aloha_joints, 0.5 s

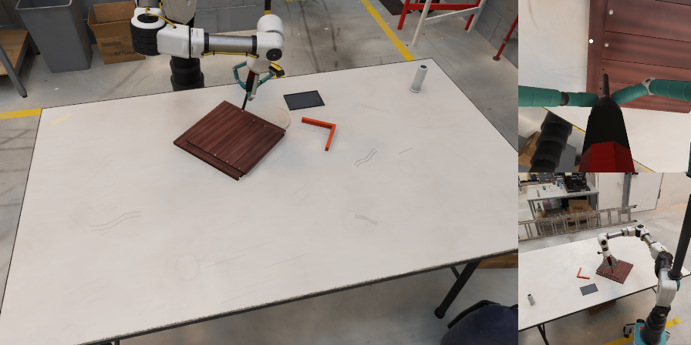R joints 105 64 -105 93 -76 97 -25, 458 -331 889, -30 5 -95, -59 -80 14, 18, tips 0 -14 166, 14 7 167, -14 8 167. Torso joints 284. Base. Camera 903 -1390 1783, -23 61 -76, 93 36 1
[1.828, 1.118, -1.832, 1.616, -1.323, 1.699, -0.428, 0.10, 0.000, -0.014, 0.166, 0.014, 0.007, 0.167, -0.014, 0.008, 0.167, 0.284, 0.000, 0.000, 0.000]

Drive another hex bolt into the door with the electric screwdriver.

[1.862, 1.125, -1.895, 1.646, -1.314, 1.649, -0.420, 0.02, 0.000, -0.006, 0.162, -0.003, 0.001, 0.156, 0.004, 0.003, 0.156, 0.279, 0.000, 0.000, 0.000]
